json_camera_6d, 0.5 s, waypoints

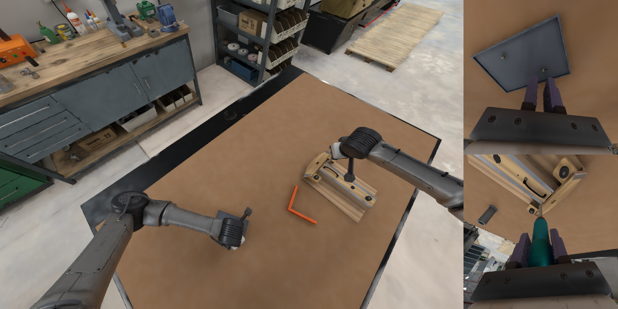R 436 -1 626, 29 19 94, -95 11 28, 34. L -1 333 645, 0 50 87, 63 68 -39, 14. Base. Head 0 60. Camera 767, 0 -50 -87
{"right": {"position": [0.436, -0.001, 0.626], "rotation": [0.054, 0.976, -0.212, -0.954, 0.113, 0.278], "gripper": 0.034}, "left": {"position": [-0.001, 0.333, 0.645], "rotation": [0.779, -0.541, 0.315, 0.626, 0.676, -0.388], "gripper": 0.014}, "base": [0.000, 0.000, 0.000], "head": [0.001, 1.046]}

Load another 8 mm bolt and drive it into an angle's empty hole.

{"right": {"position": [0.436, -0.002, 0.625], "rotation": [0.054, 0.976, -0.211, -0.954, 0.113, 0.278], "gripper": 0.000}, "left": {"position": [0.013, 0.336, 0.670], "rotation": [0.769, -0.553, 0.323, 0.640, 0.667, -0.382], "gripper": 0.021}, "base": [0.000, 0.000, 0.000], "head": [0.002, 1.046]}
